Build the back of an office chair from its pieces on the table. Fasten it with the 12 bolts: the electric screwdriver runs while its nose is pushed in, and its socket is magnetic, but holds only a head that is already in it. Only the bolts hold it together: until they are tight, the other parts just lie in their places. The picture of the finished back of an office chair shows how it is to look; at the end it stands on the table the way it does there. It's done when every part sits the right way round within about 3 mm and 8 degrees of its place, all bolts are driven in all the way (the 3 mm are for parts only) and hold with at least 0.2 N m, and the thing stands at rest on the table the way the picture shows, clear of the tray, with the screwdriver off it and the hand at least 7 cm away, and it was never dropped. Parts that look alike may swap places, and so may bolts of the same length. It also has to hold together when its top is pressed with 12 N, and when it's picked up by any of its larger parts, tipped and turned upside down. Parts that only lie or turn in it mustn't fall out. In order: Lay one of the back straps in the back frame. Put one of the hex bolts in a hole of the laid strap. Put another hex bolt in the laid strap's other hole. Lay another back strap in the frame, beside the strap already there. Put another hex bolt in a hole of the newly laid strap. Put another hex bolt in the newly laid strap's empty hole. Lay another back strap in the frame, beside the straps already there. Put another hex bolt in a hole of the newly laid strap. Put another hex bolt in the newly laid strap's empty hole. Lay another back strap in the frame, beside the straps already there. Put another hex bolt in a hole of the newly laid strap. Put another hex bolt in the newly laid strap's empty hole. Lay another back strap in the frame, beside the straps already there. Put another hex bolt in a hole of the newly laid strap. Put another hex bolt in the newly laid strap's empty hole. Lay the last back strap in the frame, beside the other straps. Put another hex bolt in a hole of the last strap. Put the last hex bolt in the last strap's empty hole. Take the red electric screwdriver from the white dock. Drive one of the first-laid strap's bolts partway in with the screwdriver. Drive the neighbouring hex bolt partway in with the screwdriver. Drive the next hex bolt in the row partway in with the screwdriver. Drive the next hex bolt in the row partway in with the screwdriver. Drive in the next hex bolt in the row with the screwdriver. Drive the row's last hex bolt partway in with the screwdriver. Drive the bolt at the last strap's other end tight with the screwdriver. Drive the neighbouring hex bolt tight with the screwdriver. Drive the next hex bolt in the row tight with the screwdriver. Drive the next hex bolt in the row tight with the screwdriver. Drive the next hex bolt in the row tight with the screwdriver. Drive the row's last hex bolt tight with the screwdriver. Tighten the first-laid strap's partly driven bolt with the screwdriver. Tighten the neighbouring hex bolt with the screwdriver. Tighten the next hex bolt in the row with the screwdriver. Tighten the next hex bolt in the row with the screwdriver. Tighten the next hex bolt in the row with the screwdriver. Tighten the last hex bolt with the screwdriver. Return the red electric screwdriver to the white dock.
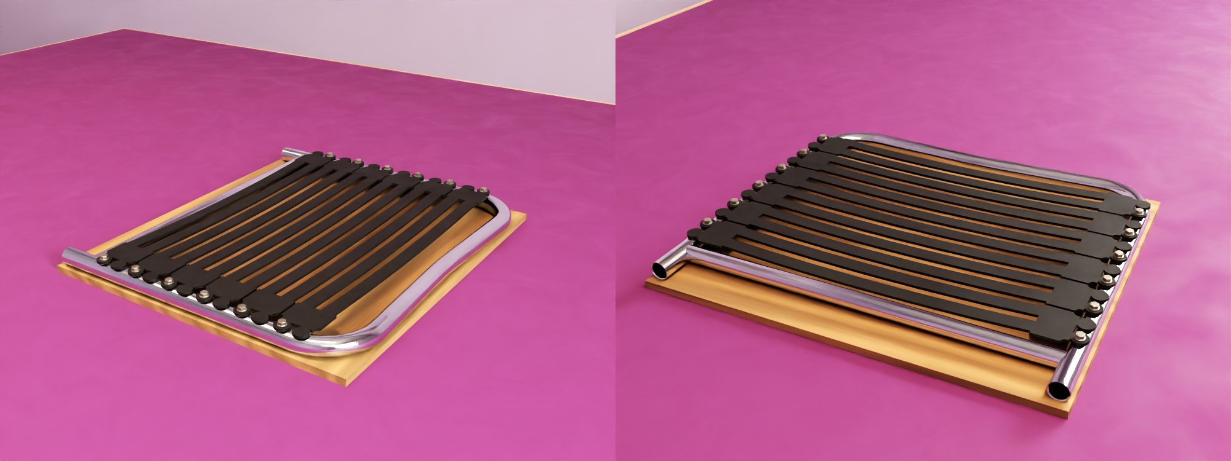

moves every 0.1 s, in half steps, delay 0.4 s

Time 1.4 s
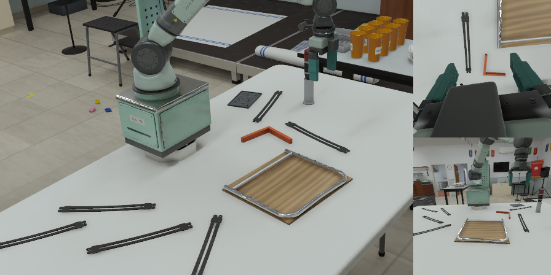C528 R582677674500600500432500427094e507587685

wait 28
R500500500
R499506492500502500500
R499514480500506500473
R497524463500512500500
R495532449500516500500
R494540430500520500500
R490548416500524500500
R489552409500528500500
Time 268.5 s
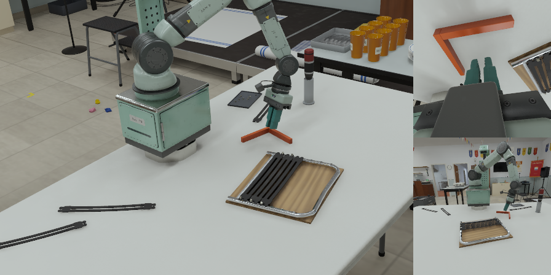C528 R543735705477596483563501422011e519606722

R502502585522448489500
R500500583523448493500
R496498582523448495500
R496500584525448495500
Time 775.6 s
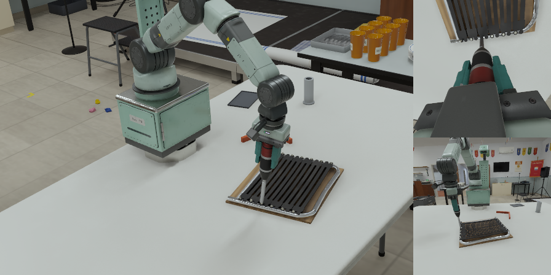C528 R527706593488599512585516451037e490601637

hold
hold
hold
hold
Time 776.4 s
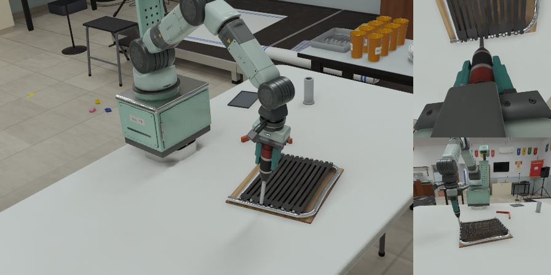C528 R527707593488598512585517451037e491602636

R483496520484500486500
R481496518486500486500
R486496512491500491500
R493498507
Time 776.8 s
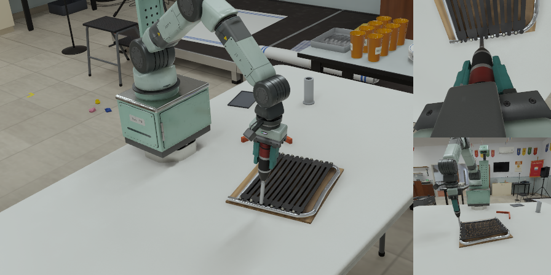C528 R525707595492599509586512450037e489599638

hold
hold
hold
hold
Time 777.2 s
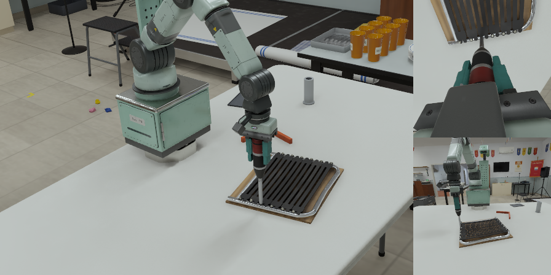C528 R522707598500600500586500450037e484591643

hold
hold
hold
hold
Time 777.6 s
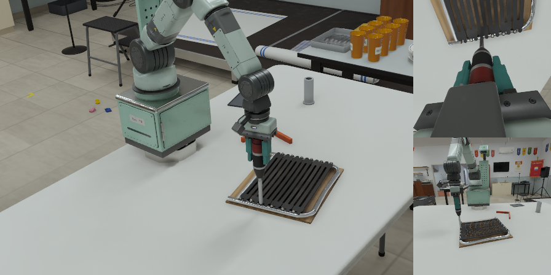C528 R522707598500600500586500450037e484591643

hold
hold
hold
hold
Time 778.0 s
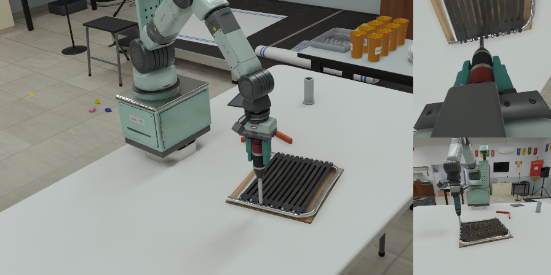C528 R522707598500600500586500450037e484591643

hold
hold
R500500500
R500506500
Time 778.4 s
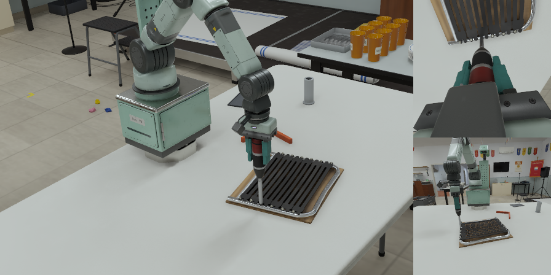C528 R522707598500600500586500450037e484591643

R500514500
R500516500
hold
hold
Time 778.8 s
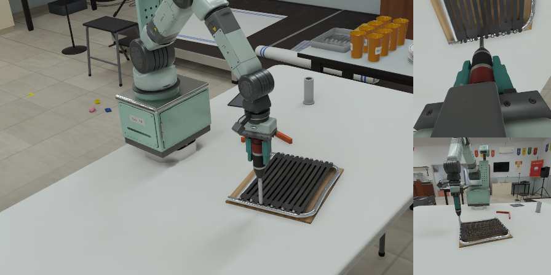C528 R522707598500600500586500450037e484591642

hold
hold
hold
hold
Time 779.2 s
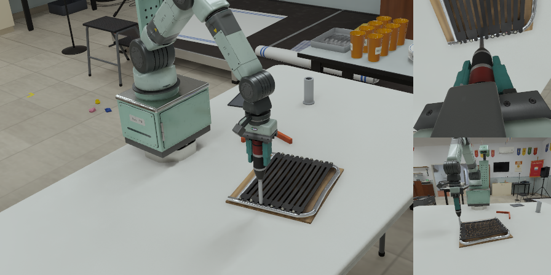C528 R522708598499600500586501450037e485592642

hold
hold
hold
hold
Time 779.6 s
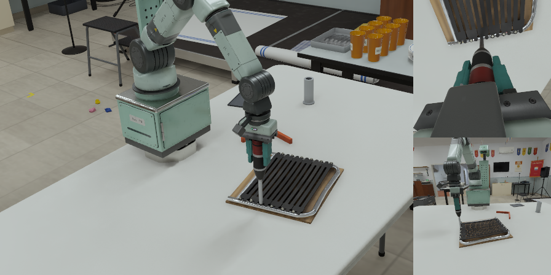C528 R522708598499600500586501450037e485592642

hold
hold
hold
hold
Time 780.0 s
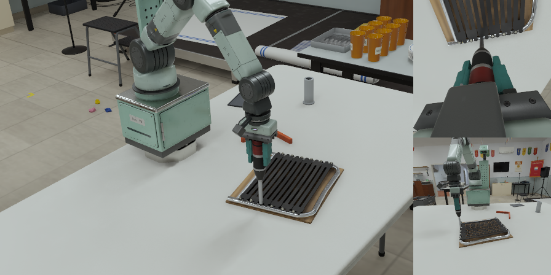C528 R522708598499600500586501450037e485592642

hold
hold
hold
hold
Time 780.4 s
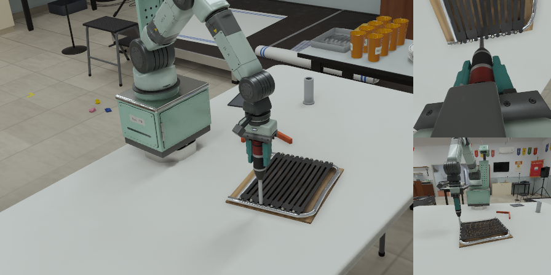C528 R522708598499600500586501450037e485592642

hold
hold
hold
hold
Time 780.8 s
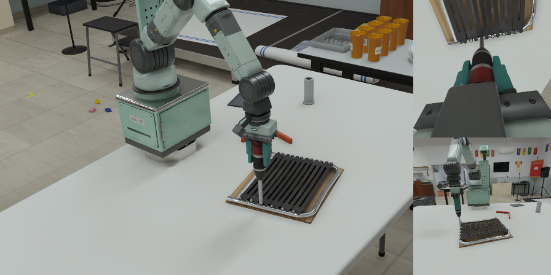C528 R522708598499600500586501450037e485592642

hold
hold
hold
hold
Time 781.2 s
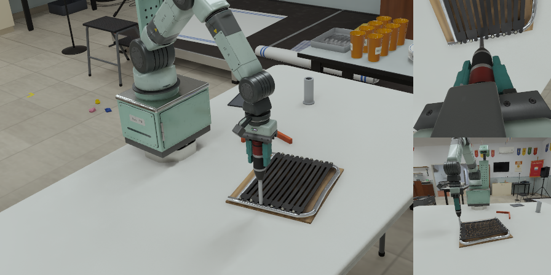C528 R522708598499600500586501450037e485592642

hold
hold
hold
hold
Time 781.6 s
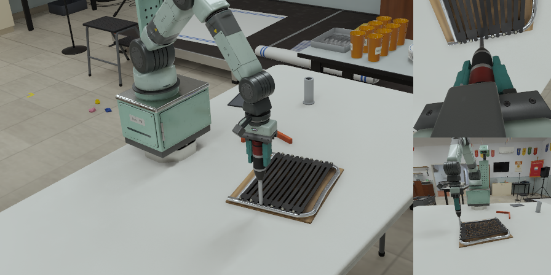C528 R522708598499600500586501450037e485592642

hold
hold
hold
hold
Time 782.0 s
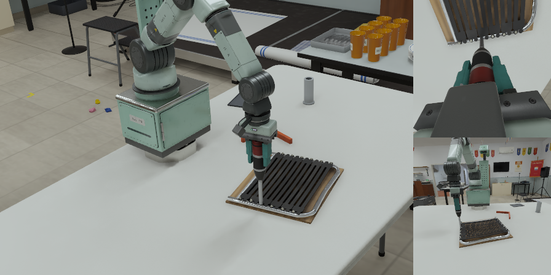C528 R522708598500600500586501450037e485592642

hold
hold
hold
hold
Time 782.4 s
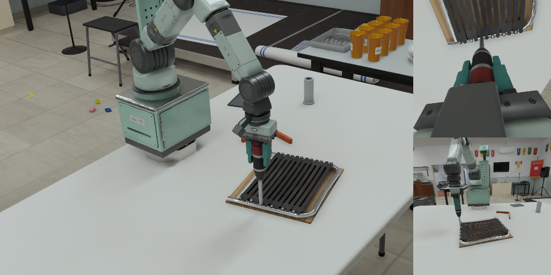C528 R522708598500600500586501450037e485592642

hold
hold
hold
R500498500500496500500
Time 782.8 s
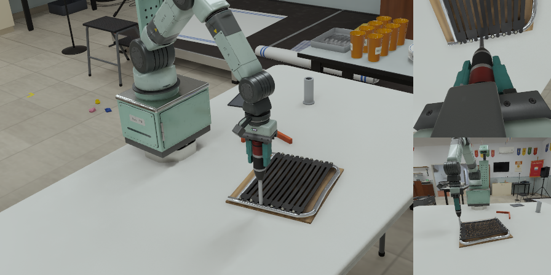C528 R522708598499600500586501450037e485592642

R500490500500490500500
R500488502500486500500
hold
R500492500
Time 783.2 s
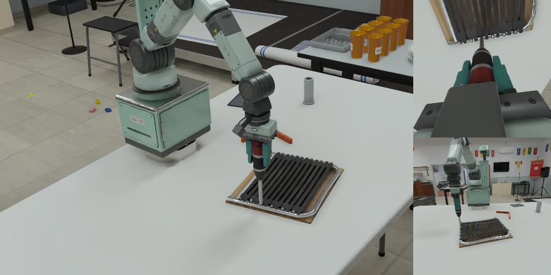C528 R522708598499600500587501451037e484592642

hold
hold
hold
hold
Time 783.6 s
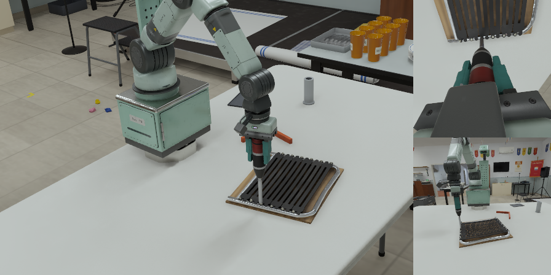C528 R522706598499600500590501456037e484591642

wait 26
R500496500
R500492500
R500488502498500500500
R499480508496502501500
R498472516495504505500
R498466526493506509500
R497468532490506511500
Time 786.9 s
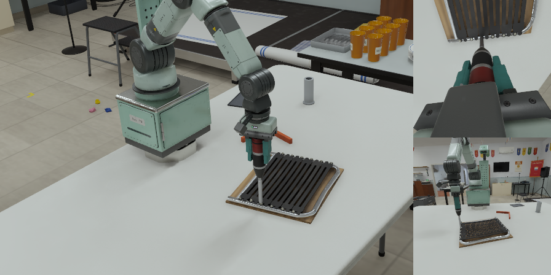C528 R522706598499600500590501456037e483590643

R497472532488506512500
R496476528490506511500
R499480522493504507500
R498486514495502505500
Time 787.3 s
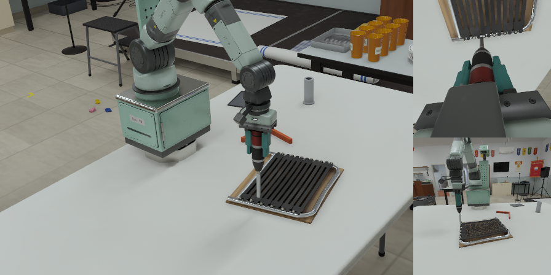C528 R522701601496600496589502454037e484587648

hold
hold
hold
hold
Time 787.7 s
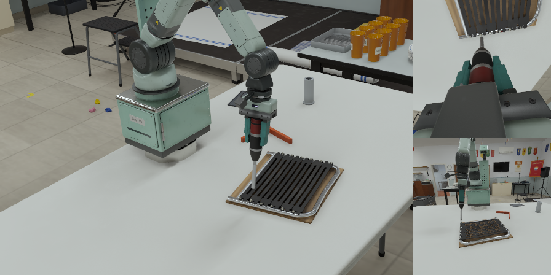C528 R521696607488599489586505450037e487582657

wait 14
R501508494504500503500
R503528482509502505500
R502546474513502506500
R500548474516500504500
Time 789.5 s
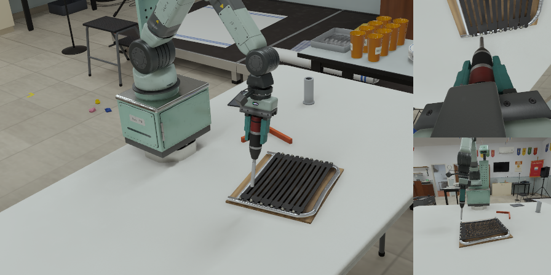C528 R521696608487599489586505450037e487582658

R499534482512500502500
R499514492
R500502498
hold
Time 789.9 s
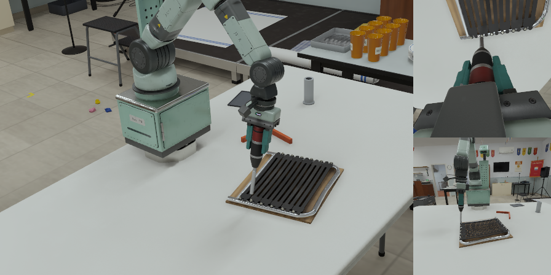C528 R521704603484599498586513450037e490590649

hold
hold
hold
hold
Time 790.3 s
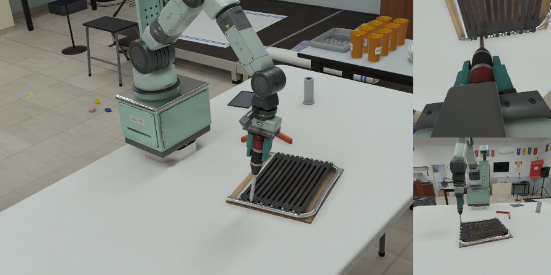C528 R521706602484599500585514450037e491592646

hold
hold
hold
R500498500500500502500
R502498502
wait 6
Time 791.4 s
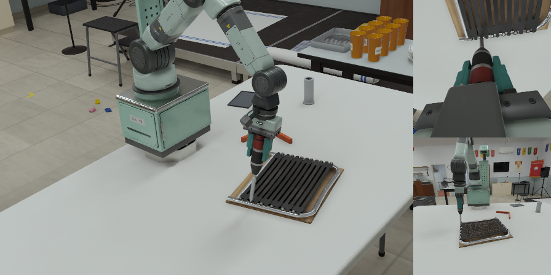C528 R521706602483599500585515450037e491592647

hold
hold
hold
hold
hold
R500504500
R500510500
R500510500
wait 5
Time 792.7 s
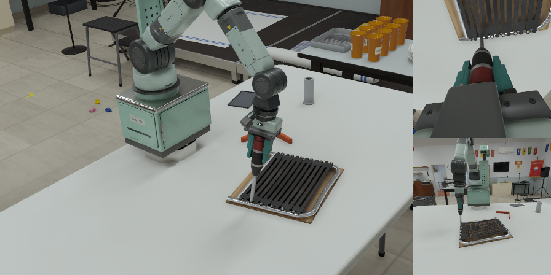C528 R521707602483598500585515450037e492593646

R496504499500500498500
R488502500501500490500
R476500499501500482500
R468498499501500476500
